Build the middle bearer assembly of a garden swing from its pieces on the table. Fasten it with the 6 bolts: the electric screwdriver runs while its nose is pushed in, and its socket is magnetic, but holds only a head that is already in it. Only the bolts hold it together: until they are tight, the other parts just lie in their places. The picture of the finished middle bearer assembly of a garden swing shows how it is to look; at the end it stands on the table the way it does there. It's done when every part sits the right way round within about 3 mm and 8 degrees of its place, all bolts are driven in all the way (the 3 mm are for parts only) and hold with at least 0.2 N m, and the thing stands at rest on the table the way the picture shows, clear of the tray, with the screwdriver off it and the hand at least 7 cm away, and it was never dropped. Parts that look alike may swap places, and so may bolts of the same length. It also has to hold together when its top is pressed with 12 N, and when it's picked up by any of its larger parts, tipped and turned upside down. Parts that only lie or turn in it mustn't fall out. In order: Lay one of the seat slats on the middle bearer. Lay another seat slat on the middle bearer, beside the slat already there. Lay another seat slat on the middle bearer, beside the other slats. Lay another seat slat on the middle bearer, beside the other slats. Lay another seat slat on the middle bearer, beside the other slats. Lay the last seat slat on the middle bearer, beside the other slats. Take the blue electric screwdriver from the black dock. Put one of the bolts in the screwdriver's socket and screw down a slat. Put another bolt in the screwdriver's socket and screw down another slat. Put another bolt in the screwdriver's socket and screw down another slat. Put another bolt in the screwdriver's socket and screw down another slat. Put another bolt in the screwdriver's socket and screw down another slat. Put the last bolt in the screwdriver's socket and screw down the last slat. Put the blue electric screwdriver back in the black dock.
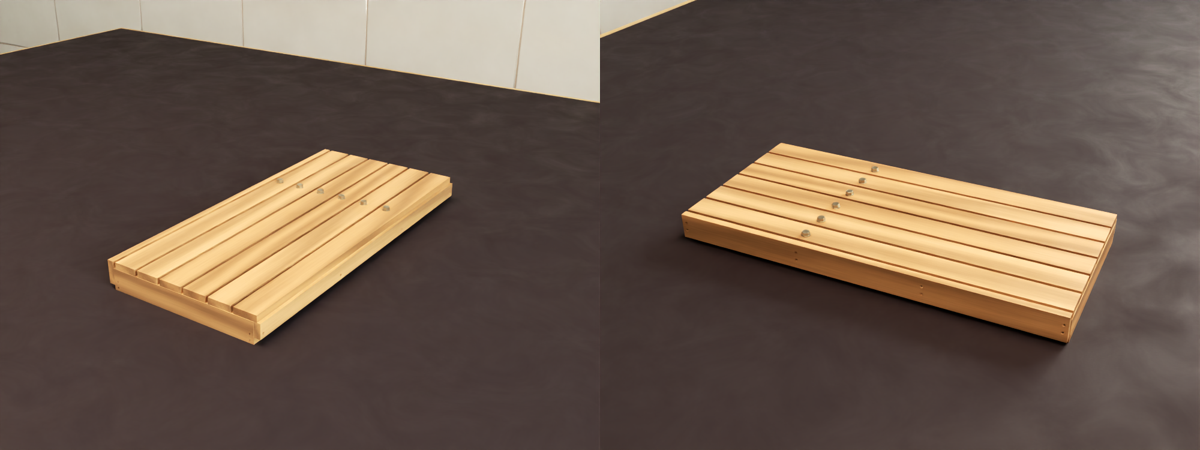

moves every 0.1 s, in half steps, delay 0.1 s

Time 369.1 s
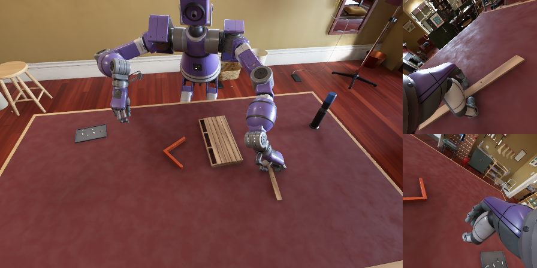C547 R414663428500600500491500400027t515526625i524568626m507568626r490540566e373635510 L580699380500600500400500500018t517476606i517430607m506457574r490460566e568625451

L500506500t500499500i499501500
Lt500494500i500506500
Lt500492500
L498504500t500496499i500503499m500500499r500500499
Lt501493498i501506498m500500497r500500497
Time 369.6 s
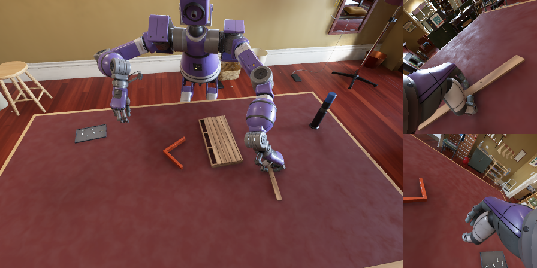C547 R414663428500600500491500400027t515526625i524568626m507568626r490540566e373635510 L580699380500600500400500500010t517471606i518435607m506457574r490460566e568625451

L500506500t501492497i501508497m500500497
L500504500m500500497r500500497
Lt501492497i501508498m500500497r500500497
Lt501491497i501509497m500500497
